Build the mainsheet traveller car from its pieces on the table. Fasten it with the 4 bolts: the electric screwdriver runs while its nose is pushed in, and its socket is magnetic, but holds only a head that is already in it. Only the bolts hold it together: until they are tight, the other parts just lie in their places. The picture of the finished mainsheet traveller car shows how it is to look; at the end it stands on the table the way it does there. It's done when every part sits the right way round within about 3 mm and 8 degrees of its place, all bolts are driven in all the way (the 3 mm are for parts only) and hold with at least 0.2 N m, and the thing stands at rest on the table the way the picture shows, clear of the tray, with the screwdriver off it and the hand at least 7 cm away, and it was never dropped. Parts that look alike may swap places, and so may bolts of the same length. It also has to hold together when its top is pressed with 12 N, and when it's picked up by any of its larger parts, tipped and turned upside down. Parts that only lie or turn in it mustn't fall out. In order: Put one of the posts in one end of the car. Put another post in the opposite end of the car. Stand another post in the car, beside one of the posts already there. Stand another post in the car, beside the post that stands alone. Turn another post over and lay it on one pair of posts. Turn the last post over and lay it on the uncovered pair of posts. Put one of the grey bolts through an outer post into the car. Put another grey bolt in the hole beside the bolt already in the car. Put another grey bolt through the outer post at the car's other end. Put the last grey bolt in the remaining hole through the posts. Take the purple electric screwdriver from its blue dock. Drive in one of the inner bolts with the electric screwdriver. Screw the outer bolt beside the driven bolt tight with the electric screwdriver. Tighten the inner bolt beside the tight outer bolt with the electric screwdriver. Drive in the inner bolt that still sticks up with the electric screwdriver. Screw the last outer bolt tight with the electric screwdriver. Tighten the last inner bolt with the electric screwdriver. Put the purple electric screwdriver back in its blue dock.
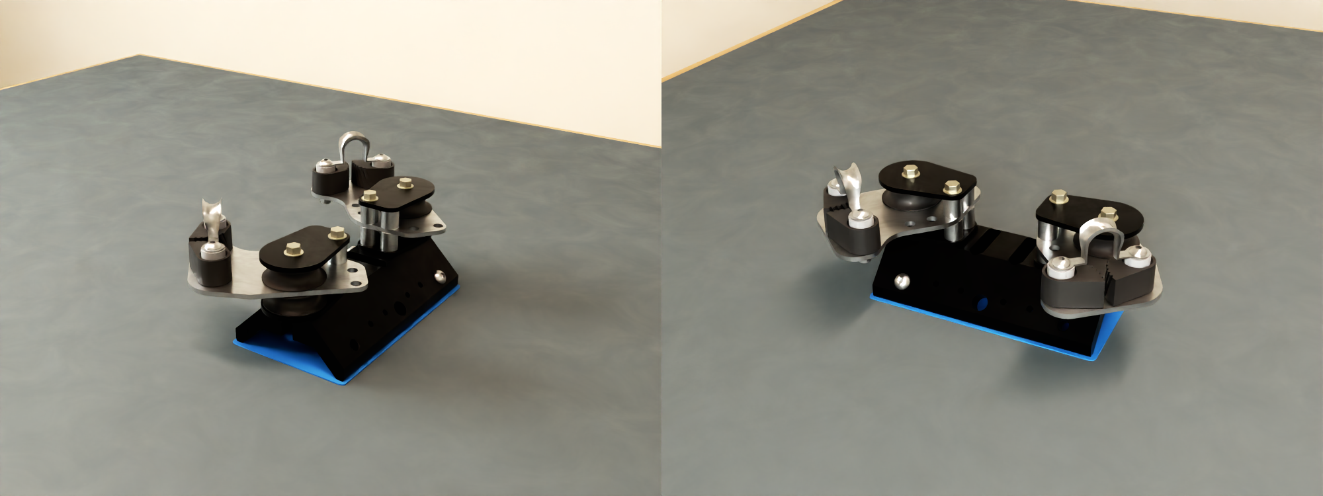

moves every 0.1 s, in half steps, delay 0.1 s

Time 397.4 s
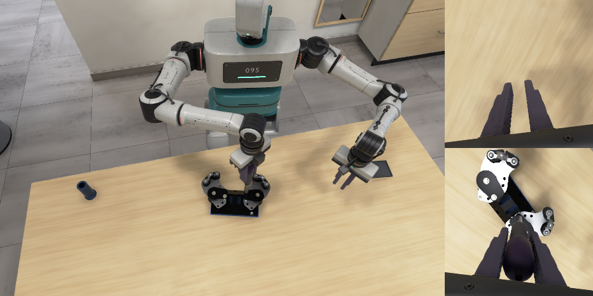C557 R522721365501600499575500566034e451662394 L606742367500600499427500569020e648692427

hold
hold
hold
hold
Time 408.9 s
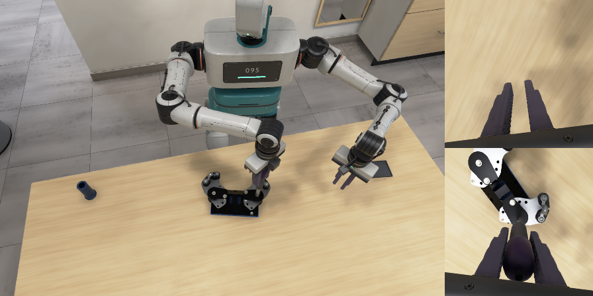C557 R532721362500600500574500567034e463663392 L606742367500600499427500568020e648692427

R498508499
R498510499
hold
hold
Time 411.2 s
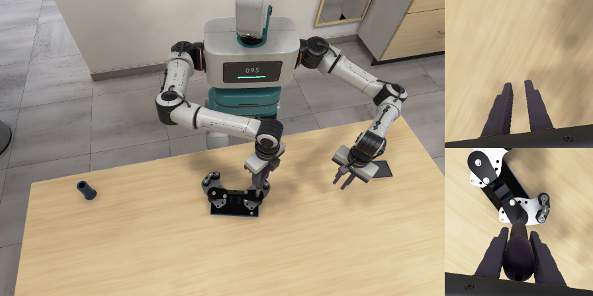C557 R532722362501600499574500567034e463663392 L606742367500600499427500568020e648692427

R498490499
R497482501
R495470502
R489468503
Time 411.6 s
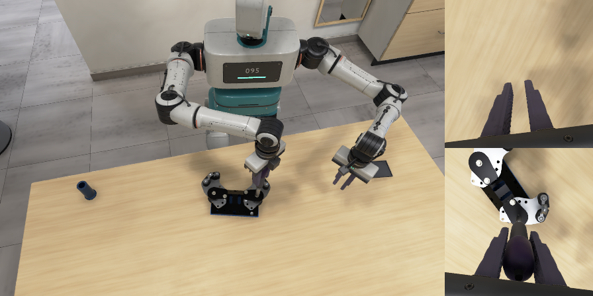C557 R532720362500600499574500567034e463662392 L606742366500600500427500568020e648692427

R484478505
R475488509
R468494512
R466498511
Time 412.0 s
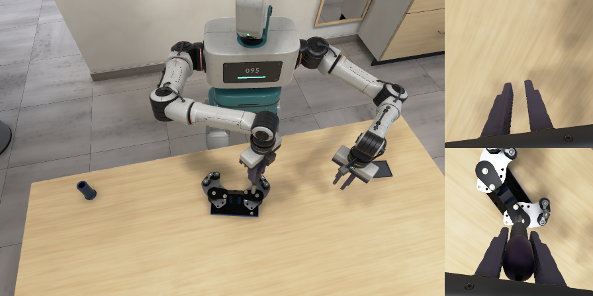C557 R527716363500600499574501567034e460660393 L606742366500600500427500569020e648692427

R472504510
R482508508
R491508504502500501500
R497508501
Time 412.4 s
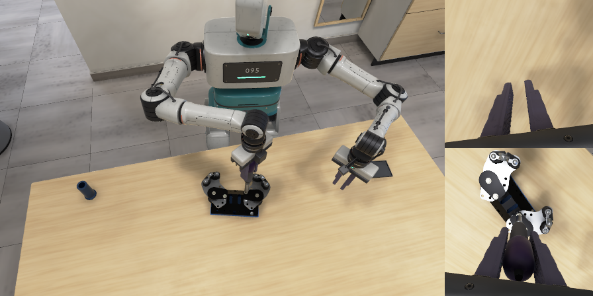C557 R522717365500600499574500567034e453661394 L606742366500600500427500569020e648692427

R500510500
R500512500
R500510500
R500508500
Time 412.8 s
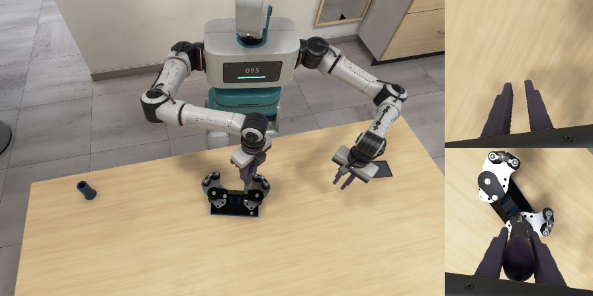C557 R522720365500600500574500567034e453662394 L606742366500600500427500568020e648692427

R499508502
R499510502
hold
R498508499
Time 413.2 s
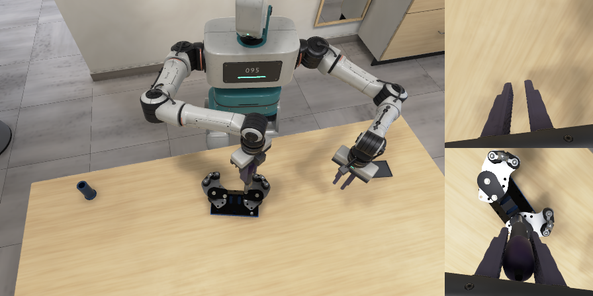C557 R522720366500600499574500567034e452662394 L606742367500600499427500569020e648692427

hold
R498508499
R500504500
hold
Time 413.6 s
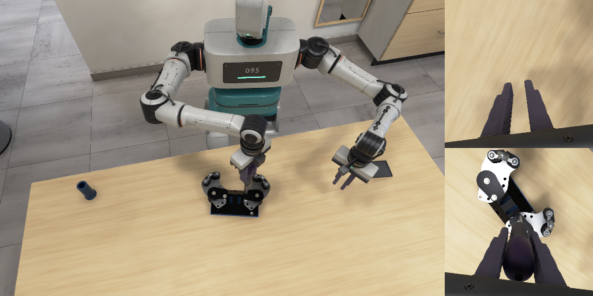C557 R522721365500600500574500567034e452663393 L606742367500600500427500568020e648692427

R499504502
R497506501
hold
R498506499
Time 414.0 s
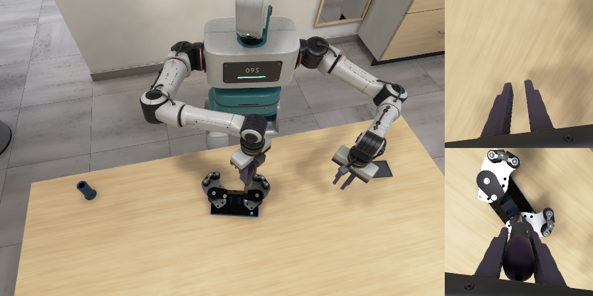C557 R522721365501600499574500567034e452663393 L606742367500600499427500568020e648692427

hold
hold
R499508502
hold
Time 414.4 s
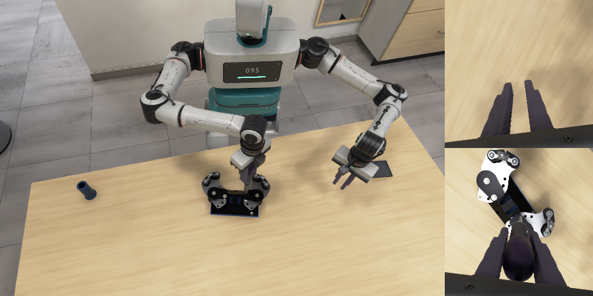C557 R522721365501600499574500567034e452663393 L606742367500600499427500569020e648692427

hold
hold
R498508499
hold
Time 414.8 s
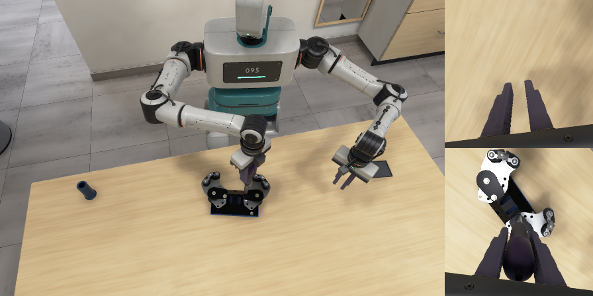C557 R522722365500600499574500567034e452663393 L606742367500600499427500569020e648692427

R498508499
hold
R499510502
hold
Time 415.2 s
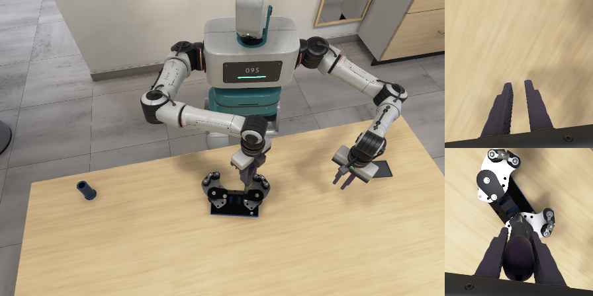C557 R522722365500600499573500568034e452663393 L606742367500600499427500568020e648692427

hold
R497508501
hold
hold
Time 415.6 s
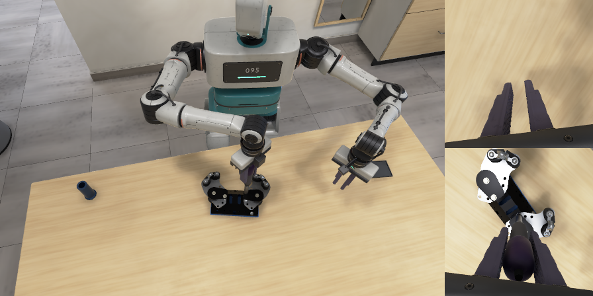C557 R522722365500600499574500567034e452663393 L606742367500600499427500568020e648692427

hold
hold
hold
hold
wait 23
